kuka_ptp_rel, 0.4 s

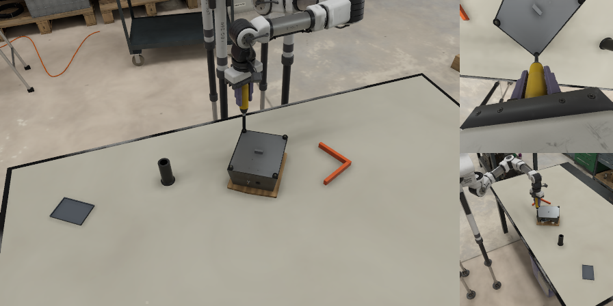R joints -27 102 84 112 77 91 74, 631 -231 228, 0 0 -100, 34 -94 0, 30. Torso joints 640. Base. Camera 1526 -526 954, -67 18 -72, 30 95 -4

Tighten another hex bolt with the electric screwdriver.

PTP_REL {A1 0.04, A2 -0.35, A3 0.54, A4 0.11, A5 0.50, A6 -0.37, A7 -0.04}
GRIP(20.2)
